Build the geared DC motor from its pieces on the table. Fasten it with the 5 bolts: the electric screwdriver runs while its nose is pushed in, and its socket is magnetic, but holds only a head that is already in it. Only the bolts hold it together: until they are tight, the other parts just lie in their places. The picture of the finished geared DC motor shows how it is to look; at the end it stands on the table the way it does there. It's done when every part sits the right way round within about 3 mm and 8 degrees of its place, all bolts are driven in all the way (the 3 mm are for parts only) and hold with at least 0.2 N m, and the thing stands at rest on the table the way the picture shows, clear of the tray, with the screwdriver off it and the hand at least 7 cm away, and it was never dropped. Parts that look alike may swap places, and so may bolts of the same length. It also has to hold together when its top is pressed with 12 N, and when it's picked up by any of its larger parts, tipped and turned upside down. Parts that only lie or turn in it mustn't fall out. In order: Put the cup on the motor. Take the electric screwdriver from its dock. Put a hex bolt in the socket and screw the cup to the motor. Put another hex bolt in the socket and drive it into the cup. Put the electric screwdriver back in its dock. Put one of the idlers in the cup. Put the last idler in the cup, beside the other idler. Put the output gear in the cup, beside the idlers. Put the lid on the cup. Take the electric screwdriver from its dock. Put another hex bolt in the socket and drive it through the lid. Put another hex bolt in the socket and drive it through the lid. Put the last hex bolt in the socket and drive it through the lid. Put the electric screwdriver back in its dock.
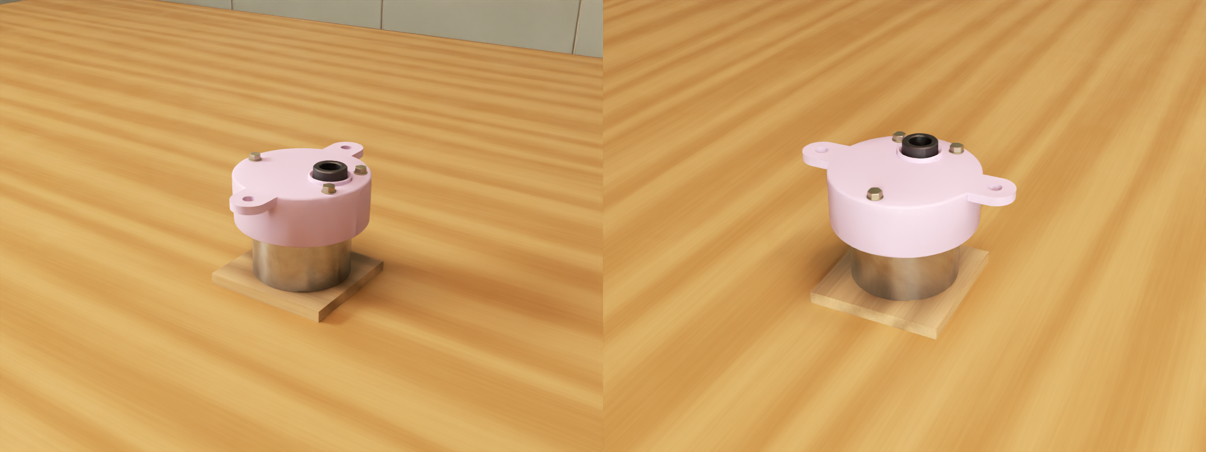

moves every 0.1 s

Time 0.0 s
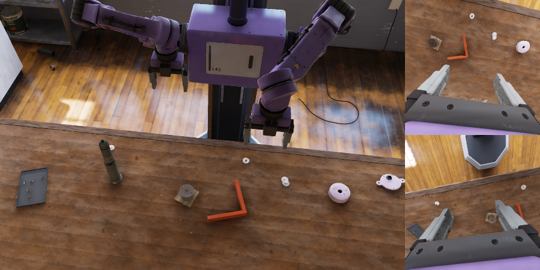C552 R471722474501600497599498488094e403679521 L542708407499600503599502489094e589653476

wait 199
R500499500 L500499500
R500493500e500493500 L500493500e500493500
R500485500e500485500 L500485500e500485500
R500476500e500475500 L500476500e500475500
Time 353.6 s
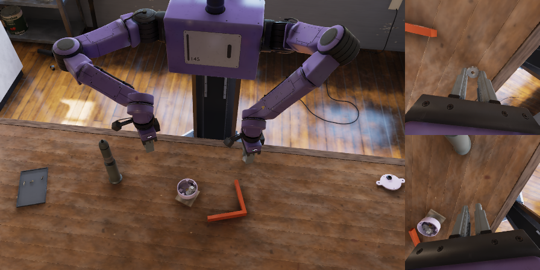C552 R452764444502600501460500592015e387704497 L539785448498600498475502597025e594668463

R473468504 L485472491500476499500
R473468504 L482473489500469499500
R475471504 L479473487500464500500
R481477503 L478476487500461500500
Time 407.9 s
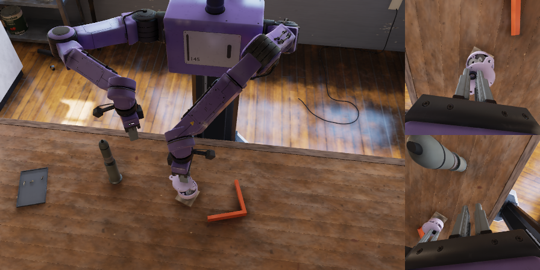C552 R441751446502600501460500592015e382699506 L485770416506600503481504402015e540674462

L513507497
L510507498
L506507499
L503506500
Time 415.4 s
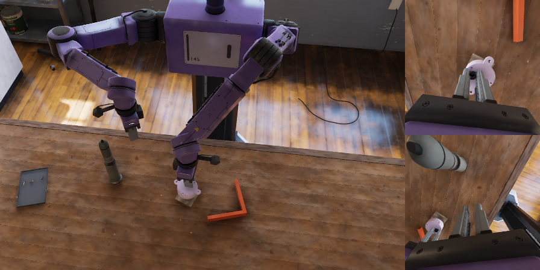C552 R440751446502600501460500592015e382699506 L488776415506600503480504402029e541676460

hold
hold
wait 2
L501499500
L501497500
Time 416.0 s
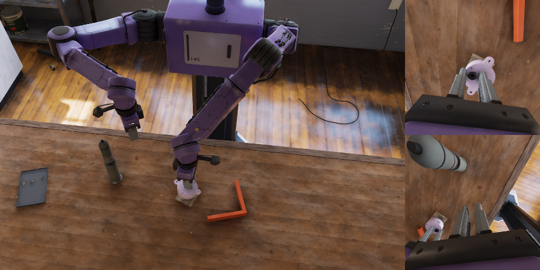C552 R441751446502600501460500592015e382699506 L488776415506600503480505402028e541676460

L501494500
L500488500
L500480500
L500468500
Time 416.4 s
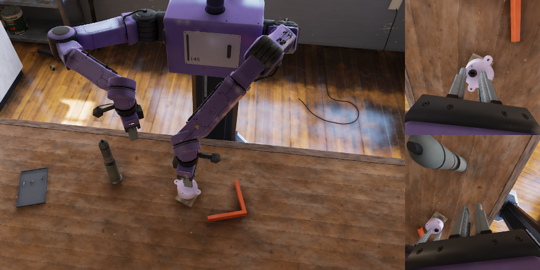C552 R441751446502600501460500592015e382699506 L488772415506600503480504402028e542674461

L500456500
L500446500
L500440500
L500436500
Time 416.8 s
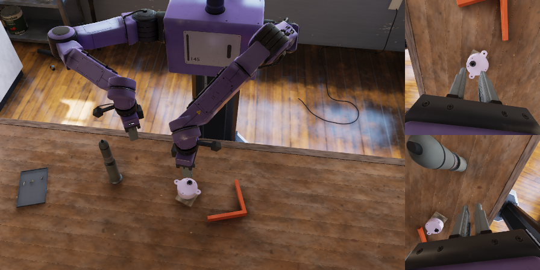C552 R441751446502600501461500592015e382699506 L488755415506600503480504402028e545667464

L500435501e511478511
L501438500
L501444500
L501457500
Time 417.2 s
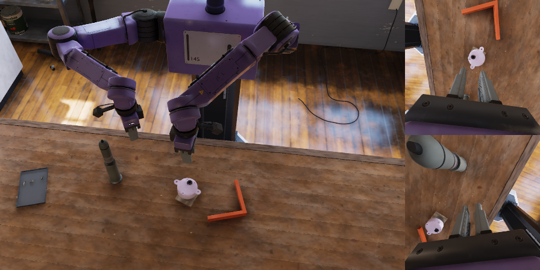C552 R441751446502600501460500592015e382699506 L488735415506600503480504402028e548660468

L500469500
L499483501
hold
hold
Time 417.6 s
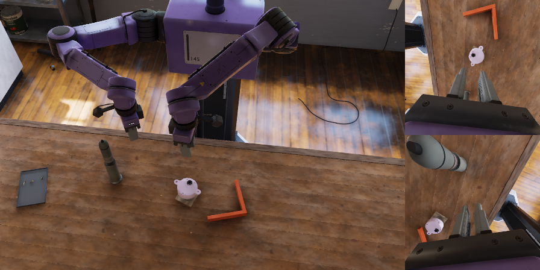C552 R441751446502600501460500592015e382699506 L488729415506600503480504402028e548658469

L500500500
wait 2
B500500499
R499500501500501500500 L498500500 B500500495
R496500503 L494500501500501500500 B500500488
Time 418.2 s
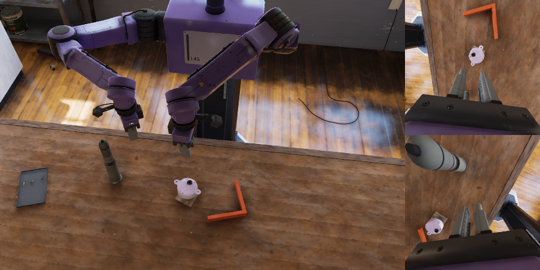C552 R440751446502600501462499592015e382699507 L487729415506600503479505402028e548658469

R491500507500503500500 L488500503500502500500 B500500478
R486500510500504500500 L482500504500504500500 B500500469
R483500513500505500500 L478499506500505500500 B500500461
R483500514500505500500 L478500507500505500500 B500500454
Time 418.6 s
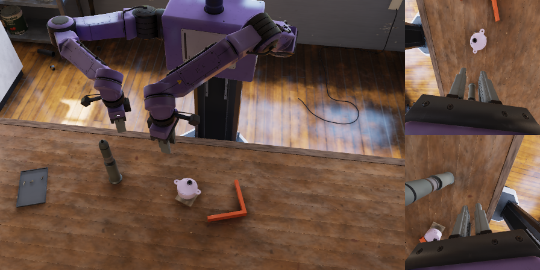C552 R427751456502600501474500597015e377699521 L470729420506600503467505406028e538660467

R485500515500505500500 L479500507500505500500 B500500447
R487499514500505500500 L481500508500504500500 B500500441
R488499514500504500500 L481499508500504500500 B500500435
R489499514500504500500 L482500509500504500500 B500500429
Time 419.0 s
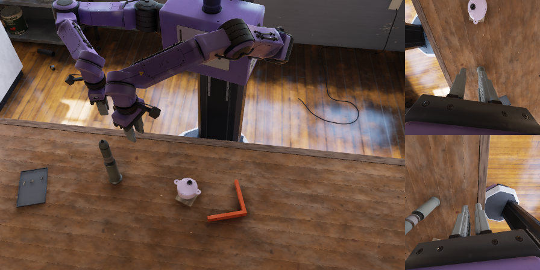C552 R410751476502600500496500600015e374699549 L443729432507600502447505415028e520663465

R490500515500504500500 L484500510500504500500 B500500423
R492500514500504500500 L486500510499504500500 B500500418
R494500513500503500500 L488500510 B500500415
R495500511500503500500 L491499509500503501500 B500500413
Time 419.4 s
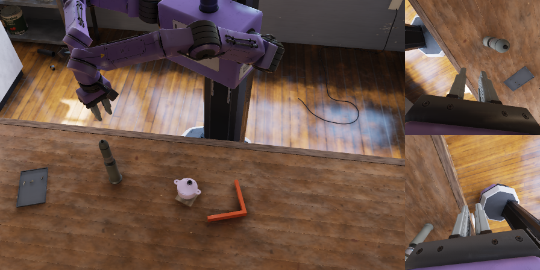C552 R395751506502600500522500597015e380700585 L415729454507600499427505432028e498666467

R497500509 L493500508 B500500411
R498500508 L495499506500502501500 B500500409
R499499506500501500500 L497500505 B500500408
L498500504500501500500 B500500409
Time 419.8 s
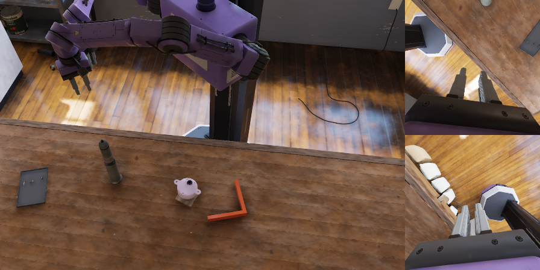C552 R388751539502600499547500588015e395701619 L393729483506600498411504455028e478667474

L500500502 B500500410
R501500499 L501500499 B500500413
R501500497 L502500496 B500500415
R500500495501499500500 L502499494500499500500 B500500419
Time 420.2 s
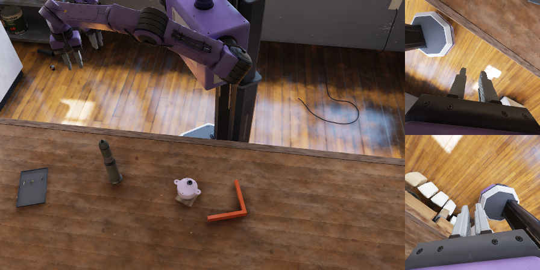C552 R390751568502600498567500574015e416701645 L382729513506600496403505478028e461667484

R499500493 L502499493500498500500 B500500423
R498499491500498500500 L502499491 B500500428
R497499489500497500500e490502492 L502500488500497500500 B500500434
R497499487500496500500 L502500485500497500500 B500500440
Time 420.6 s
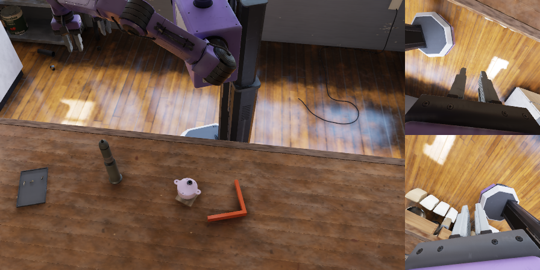C552 R395750589502600498579500561015e435700661 L378729536505600495400505495028e450666494

R496500485500496500500 L502500483500496501500 B500500448
R495500483500496500500 L502500481500496500500 B500500454
R494500482500496500500 L501500480500496500500 B500500462
R493500482500496500500 L501499479500496500500 B500500470
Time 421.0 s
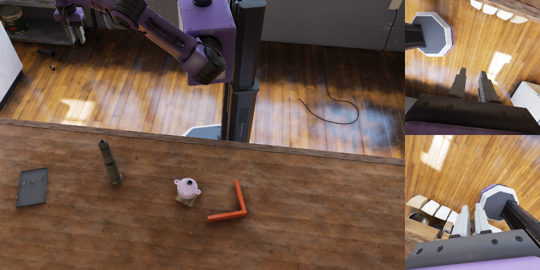C552 R399751598502600498583499555015e446700667 L377729546505600495400505502028e444663498

R492500481500496500500 L501499478500495500500 B500500479
R491500481500495500500 L501500476500495500500 B500500487
R492500479500495500500 L501500475500495500500 B502500495
R492500480500495500500 L500500477500495500500 B511500499
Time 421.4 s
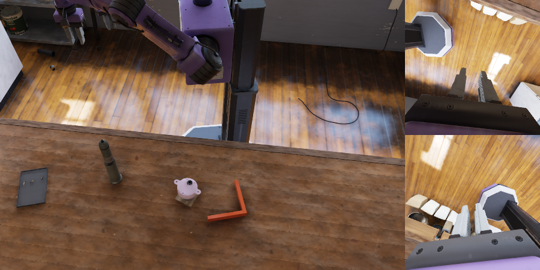C552 R397751595502600498582499557015e446700666 L377729543504600495400504500028e443660496

R493500483500496501500 L500500481500496500500 B525500501
R492501488 L498501486 B541500501
B553500501
R495502497500499499500 L496502496500499499500 B560500500
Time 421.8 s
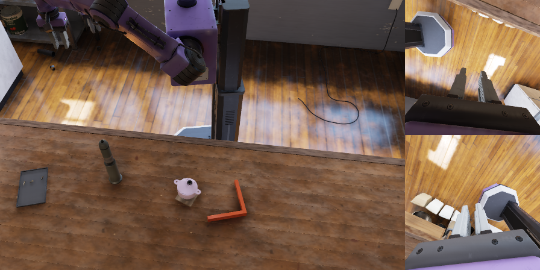C552 R379751590501600498581500559015e428699661 L360729537504600495400504497028e430657491

B561500500
B557500501
B547500501
B532500500
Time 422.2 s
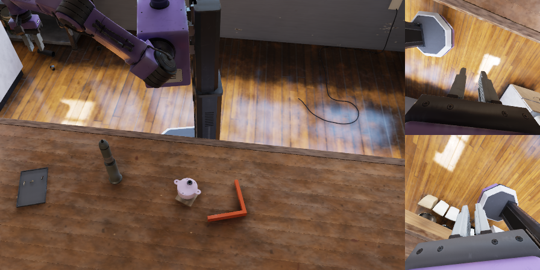C552 R357751587502600499580499560015e405699659 L339730534505600495400505496028e408657489

B515500500
R504498500 L504498500 B504500504
R503497496500499501500 L505497496500499501500 B499500511
R499499490500498501500 L503499489500498501500 B499500521
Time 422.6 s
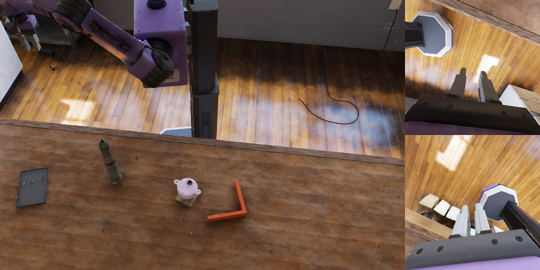C552 R355750586502600498579500561015e399699658 L338729533505600495400504495028e404658488

R493501483500496500500 L500501480500496500500 B500500531
R491501478500495500500 L500502475500495499500 B501500541
R492500476500495500500 L503500474500494500500e506494481 B500500549
R495499476500495500500 L506499475500495500500 B500500556
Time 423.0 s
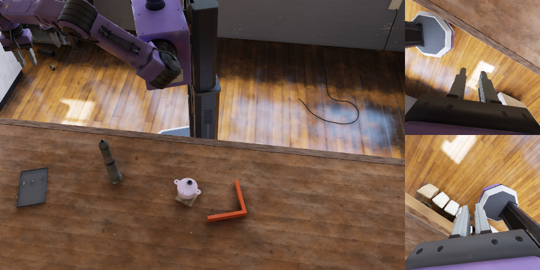C552 R349751564502600499568499574015e384698645 L341730509506600496403505477028e412655477

R497499478500495500500 L508499476500495500500 B500500563
R498499479500495500500 L508499478500495500500 B500500570
R498500480500495500500 L507500480500495500500 B499500576
R500500482500496501500e492502485 L508500482500496500500 B500500581
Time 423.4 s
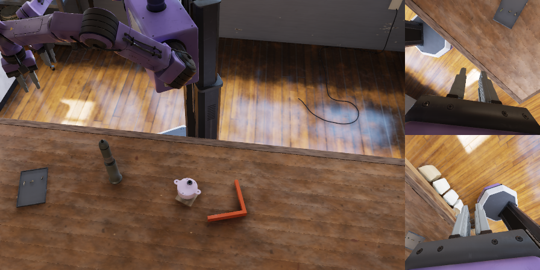C552 R347751534503600500547499588015e363698621 L353729478506600497412504454028e429653463

R503499484500496501500 L510499485500497500500e508495492 B500500585
R503500487 L509499487500497500500 B500500588
R502501490500497500500 L507500491 B500500589
R502499493 L505499494500498500500 B500500589
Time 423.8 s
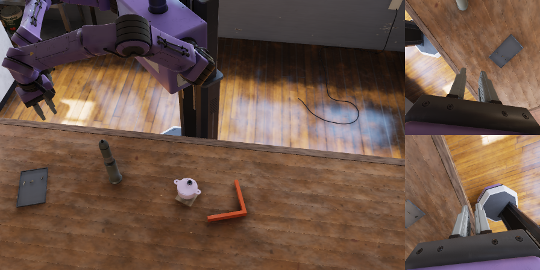C552 R355751500502600500521499598015e347699588 L376729448507600499427504431028e453652453

R502499496 L504499497 B500500589
B500500588
L501499500 B500500586
R499500502500501500500 L498500502 B500500582
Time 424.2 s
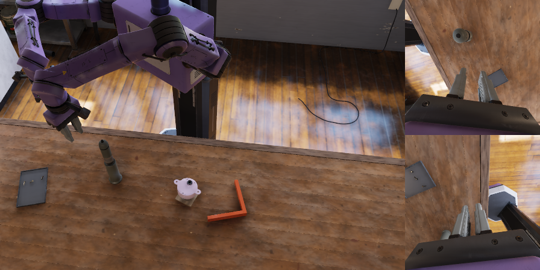C552 R369751473502600501496499600015e340699556 L402729428506600501447504416028e476652451

R497500505 L494500504500501500500 B500500577
R494500508500502500500 L491500506500502500500 B500500571
R492499510499503500500 L488500507500503500500 B500500565
R491499512499504500500 L486500507500504500500 B500500558
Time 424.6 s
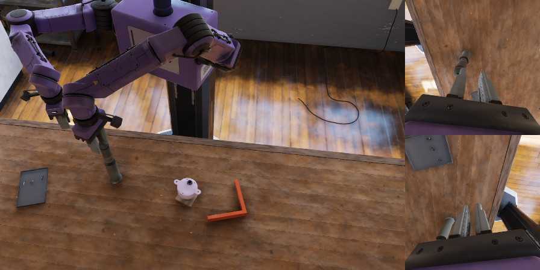C552 R382751457502600501479500598015e339699532 L423729418506600502462505408028e492652455

R489500513500504500500 L484500507500504500500 B500500550
R487500514500504500500 L482500507500504500500 B500500542
R485500514500504500500 L479499508500504500500 B500500533
R484500515500505500500 L477500509500505500500 B500500524
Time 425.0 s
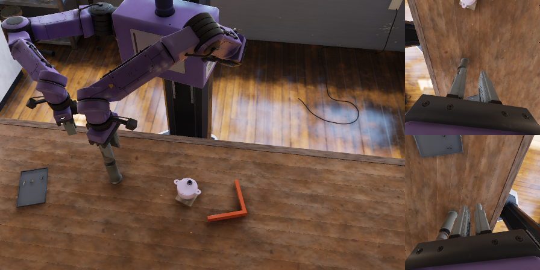C552 R388751451502600501473500596015e339699521 L431729415506600503468505405028e498654458

R483500516500505500500 L475500509500506500500 B500500514
R482500517500506500500 L475500509500506500500
R483500517500506500500 L476500508500506500500
R485500514 L480500507
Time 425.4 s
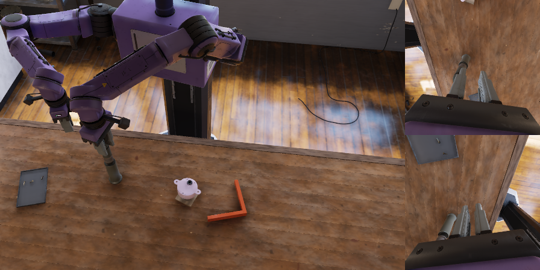C552 R384751455502600500477500597015e337699525 L425729417506600503464505407028e495657459

R490500511501503500500 L486500505499503500500
L493500503
hold
hold
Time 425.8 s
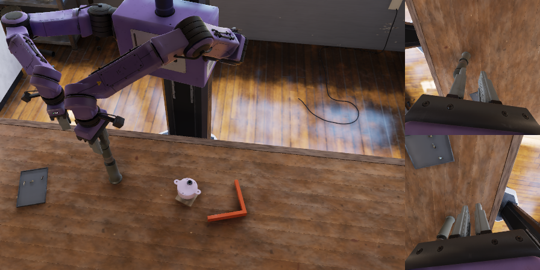C552 R382751457502600501479499598015e336699528 L422729418507600502462504408028e492658460

hold
hold
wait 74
R500500500500500500495 L500500500500500500532
R498502499500498500500 L500500501500502500500
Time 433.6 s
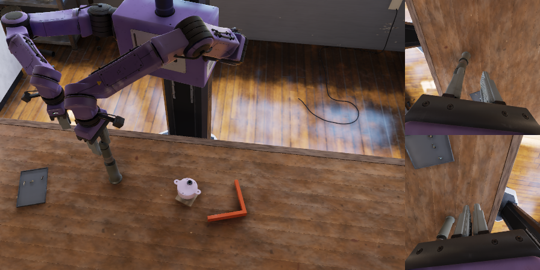C552 R382751457502600501479499598010e336699528 L422729418506600502462504408052e492658460

R496505497501494500500 L500500501500505500500
R491511492502487499500 L500500503500512500500
R485518487504480499500 L499499504500519501500
R479525482505473498500 L499500505501526501500
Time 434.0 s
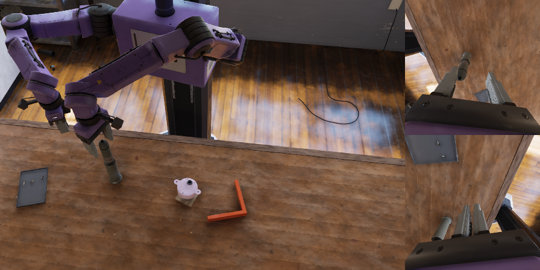C552 R379754455503600504465497594010e336700527 L422729419506600501449504414060e492658459

R475530478506467498503 L499500506501531501500
R472532476507463496503e507519479 L499500507501535501500
R471533475507462495497 L499499508500537501500e508503492
R469532475506461494500e510522476 L499499508500537501500
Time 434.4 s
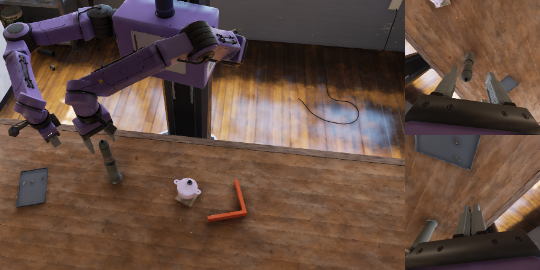C552 R370765448504599514431492572006e338706520 L421729422505600500420504440060e495659457

R468530474506461494500 L498499507501537501500
R468529474505462493500 L498501508501537501500
R467526473505464493500 L498500507501537501500
R471525475504469493500 L499500508500537501500
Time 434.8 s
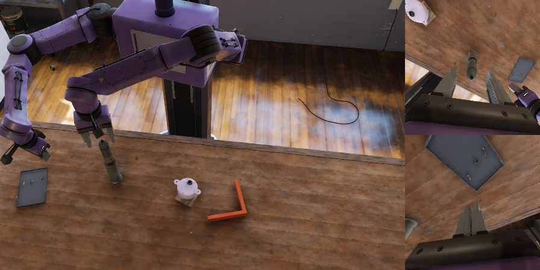C552 R359774440504597522407495537006e343711512 L421729424504600499403503477060e497660454

R476525479503474494500e518519475 L499499507500536501500
R484526486502482496500 L499499508500536501500
R490525492 L498499508500536500500
R495521497500496500500 L498499508500537500500
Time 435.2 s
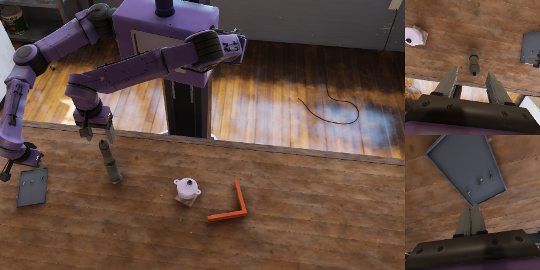C552 R353782435504596526402499518006e348717504 L420729427502600497402503518060e499662452

R498516499 L498499508500537500500
R499509499 L499500508500535501500
L499500507500532501500
L499500505500525501500
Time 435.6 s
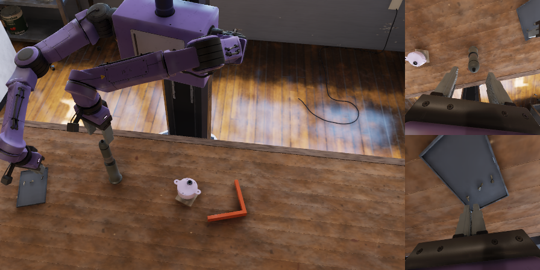C552 R353785435504597526402499518006e349719504 L419729429500600497416502554060e501664450

L499500504500518500500
L500499503500511500500
R500500501
hold
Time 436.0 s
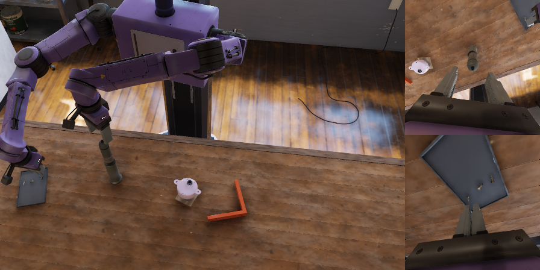C552 R353785435504597526402499518006e349719504 L419729430500600497424502564060e501665449

L500500500
hold
R500500500
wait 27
L500500500500500500486
